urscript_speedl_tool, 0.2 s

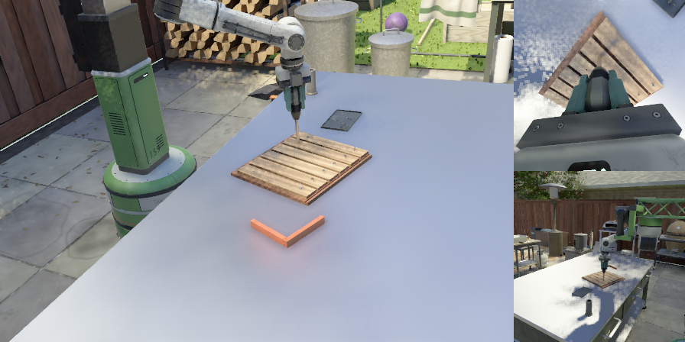R 49 649 1506, 0 100 0, 98 0 20, 31. Base. Camera 1559, -5 50 87, 99 10 0

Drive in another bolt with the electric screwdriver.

speedl(in_tool([-0.001, 0.001, 0.018, 0.00, 0.00, 0.00]), a=5)
rq_move(254)
set_base([0.000, 0.000, 0.00])
